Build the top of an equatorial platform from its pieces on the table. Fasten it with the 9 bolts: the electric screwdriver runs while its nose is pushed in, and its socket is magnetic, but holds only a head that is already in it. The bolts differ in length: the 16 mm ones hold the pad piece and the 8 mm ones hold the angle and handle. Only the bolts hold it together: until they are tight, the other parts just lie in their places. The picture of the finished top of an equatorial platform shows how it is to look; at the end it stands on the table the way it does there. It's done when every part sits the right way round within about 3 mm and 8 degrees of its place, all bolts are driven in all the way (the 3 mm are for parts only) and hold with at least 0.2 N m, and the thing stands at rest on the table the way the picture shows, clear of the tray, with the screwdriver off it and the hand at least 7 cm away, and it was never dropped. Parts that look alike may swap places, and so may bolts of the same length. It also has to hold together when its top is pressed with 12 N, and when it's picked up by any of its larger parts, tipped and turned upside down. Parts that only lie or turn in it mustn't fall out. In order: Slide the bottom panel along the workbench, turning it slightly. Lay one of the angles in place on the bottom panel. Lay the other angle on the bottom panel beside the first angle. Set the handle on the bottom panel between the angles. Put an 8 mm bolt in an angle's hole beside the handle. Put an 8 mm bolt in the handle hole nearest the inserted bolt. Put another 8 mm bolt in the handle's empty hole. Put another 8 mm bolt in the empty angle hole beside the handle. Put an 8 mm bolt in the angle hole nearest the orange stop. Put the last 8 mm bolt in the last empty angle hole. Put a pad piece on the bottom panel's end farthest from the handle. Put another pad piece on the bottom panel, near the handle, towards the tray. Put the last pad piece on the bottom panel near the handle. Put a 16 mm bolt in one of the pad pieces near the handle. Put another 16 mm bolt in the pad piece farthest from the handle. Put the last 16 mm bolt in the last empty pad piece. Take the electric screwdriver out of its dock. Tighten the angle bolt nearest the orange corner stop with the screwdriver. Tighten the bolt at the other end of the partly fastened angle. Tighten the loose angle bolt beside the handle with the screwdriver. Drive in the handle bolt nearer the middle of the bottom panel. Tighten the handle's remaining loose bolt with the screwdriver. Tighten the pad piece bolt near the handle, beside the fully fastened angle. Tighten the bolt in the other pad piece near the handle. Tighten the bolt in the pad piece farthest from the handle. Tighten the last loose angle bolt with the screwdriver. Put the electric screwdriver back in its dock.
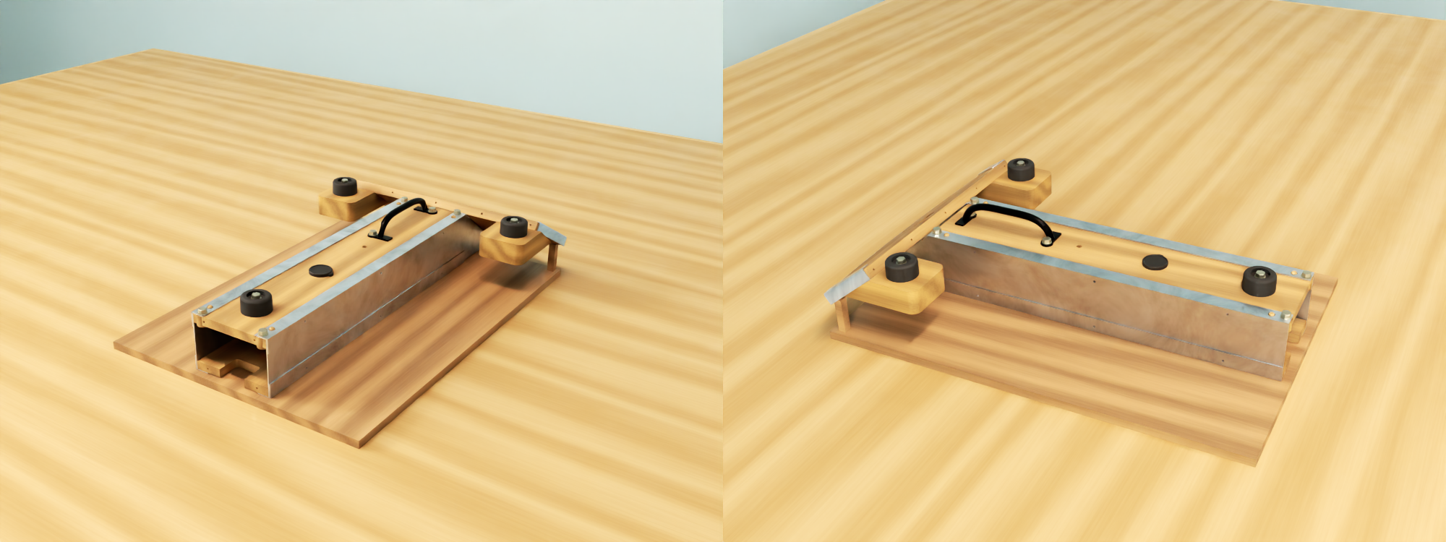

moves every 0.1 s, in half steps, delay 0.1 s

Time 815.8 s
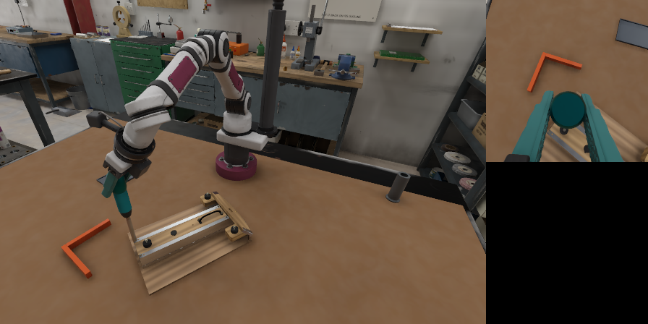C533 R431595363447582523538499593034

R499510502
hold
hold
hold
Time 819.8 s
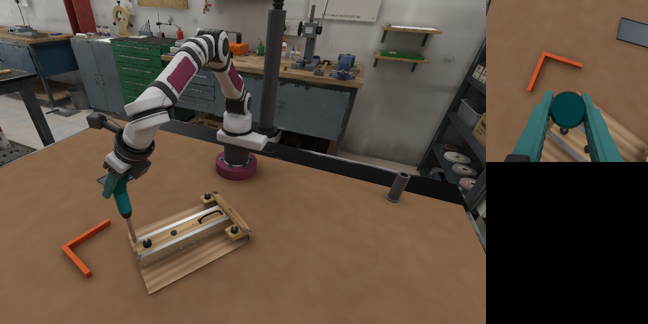C533 R431596363448582522538499593034

hold
hold
hold
hold
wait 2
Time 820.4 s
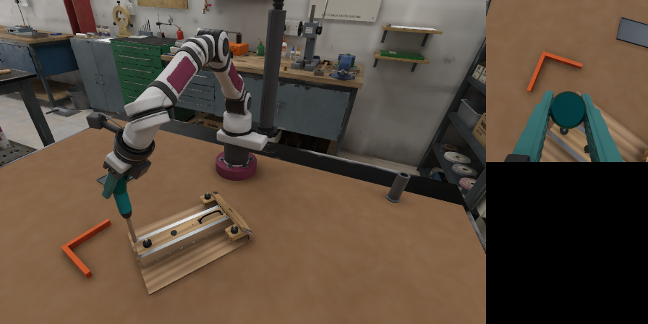C533 R431596363448582522538499593034

hold
hold
hold
hold
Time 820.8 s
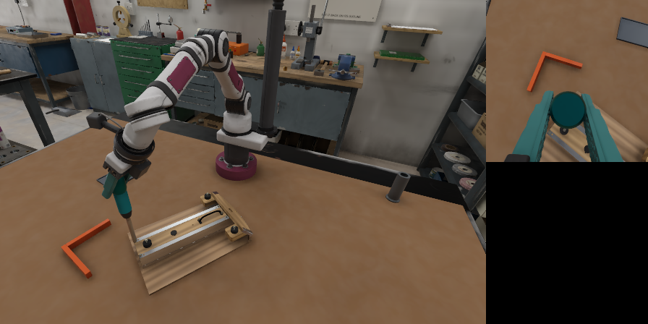C533 R431596363448582522538499593034

hold
hold
R500502500
R503502497503500503500
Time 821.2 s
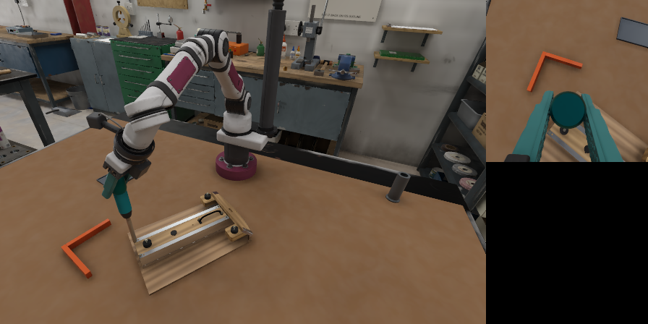C533 R431596363448582522538499593034

R509502493505500509500
R517500490509500515500
R524500484512500518500
R530502480513500521500
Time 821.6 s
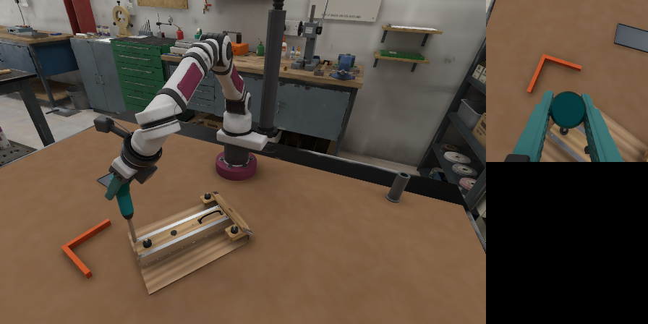C533 R434596361442577526538498592034

R533502479515502521500
R530504480512500518500
R525506482510500513500
R516506487506500507500
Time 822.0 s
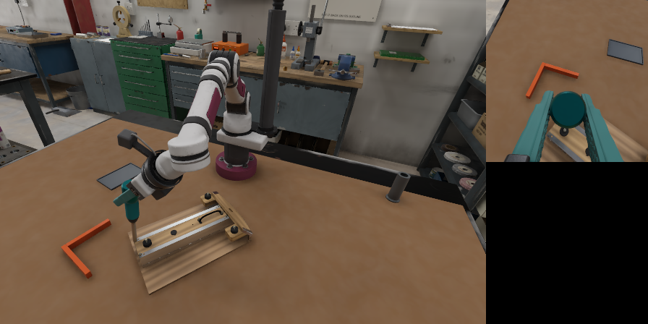C533 R439596357431564533539494592034

R509504493
R497502501496500494500
R491498505494500489500
R491496505493500491500
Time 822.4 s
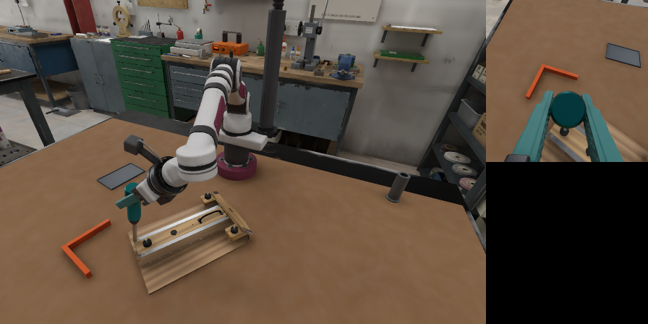C533 R441596356429562535539493592034

R497496503496498494500
R497494501
R497492501497500497500
hold
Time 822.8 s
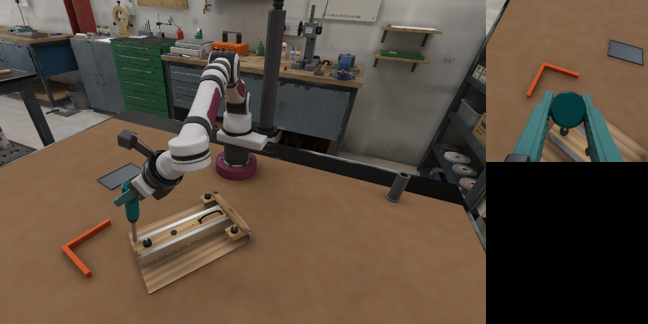C533 R439596357432566532538494592034

hold
hold
hold
hold
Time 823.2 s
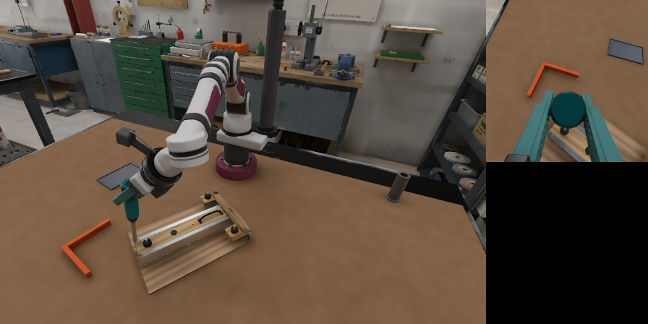C533 R439595357433566532539495592034

hold
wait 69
R500494500
R503488499
R501478498
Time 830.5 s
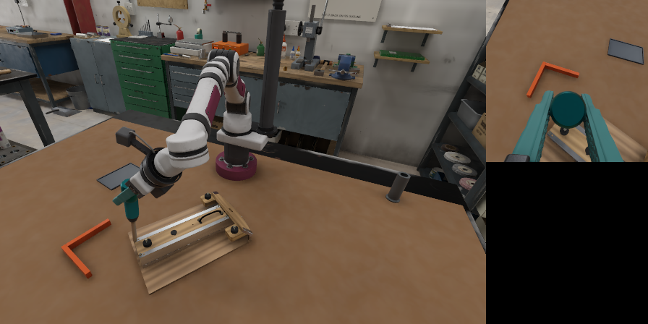C533 R439595357432566532539495592034

R498466499
R497454503499500497500
R500442511498500495500
R518444529494500493500
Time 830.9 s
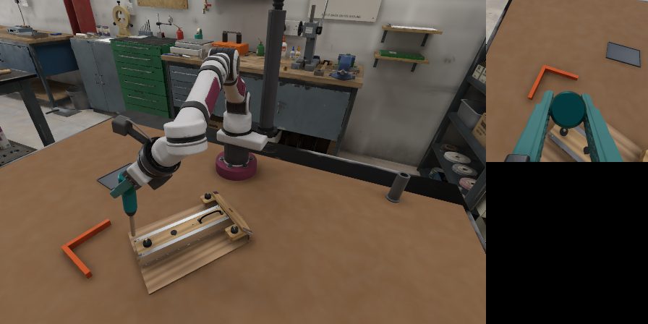C533 R439588357433567532538495592034

R542456550492500492500
R563474568494502489500
R572488576495502487500
R576494577493502486500
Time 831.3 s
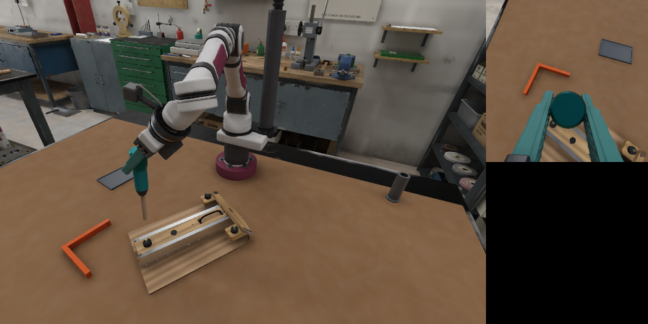C533 R446580366437573528538497593034

R575496575492502488500
R571504569494502489500
R562518559496502490500
R545530543
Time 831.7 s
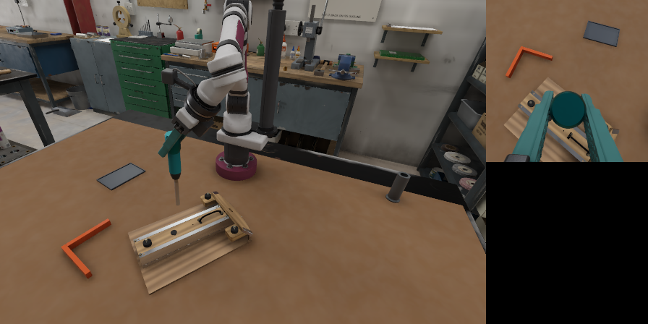C533 R461579382443579523538500593034

R527538524500502496500
R516532513
R511518509
R508506506
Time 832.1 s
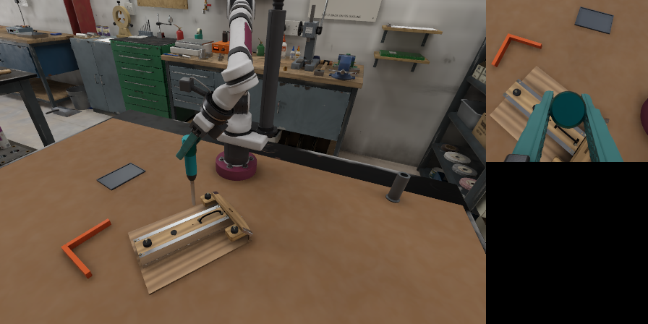C533 R467586388446581523538499592034

R505502504
R502500501
hold
hold
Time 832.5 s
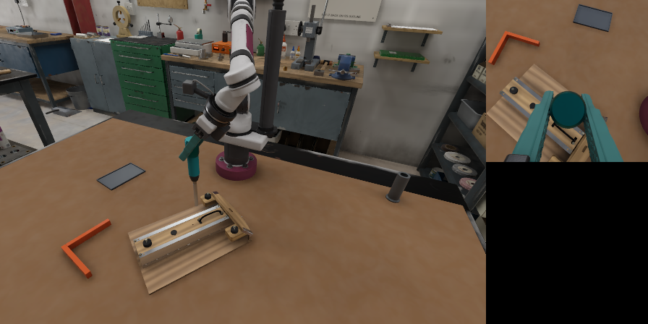C533 R468587389446581523538499592034

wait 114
R502498501
R505498504
R510496508499500497500
R510496517495500496500
R510498528490500494500
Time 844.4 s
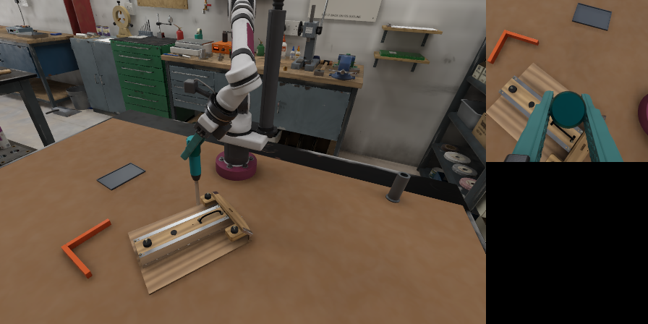C533 R470586390447582522538500592034

R513504542484500491500
R516506555481500488500
R517512563476500485500
R517516568474500485500
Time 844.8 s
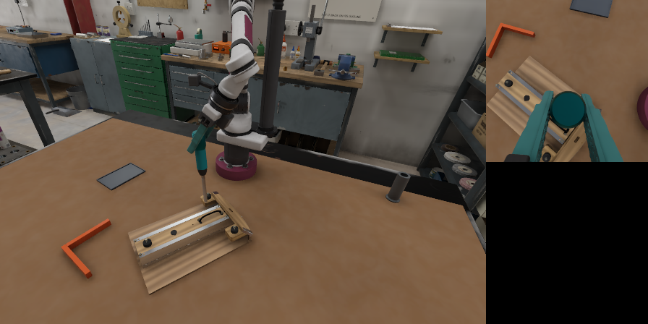C533 R472588399452587511538509592034

R513520566476500485500
R508522558479502487500
R503526540485502489500
R497528523490500492500
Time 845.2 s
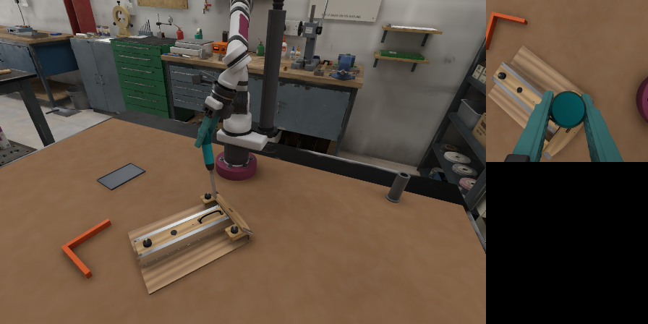C533 R475593412461592495540522589034

R497522507495500496500
R500514500
hold
R501500498
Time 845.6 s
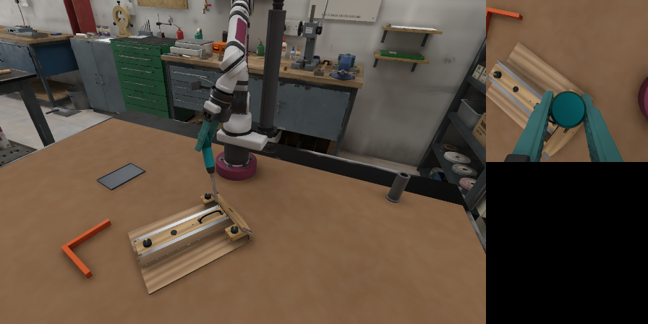C533 R474597413464593492540523588034

R501498498
hold
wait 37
R498500499
R496502498500498496500
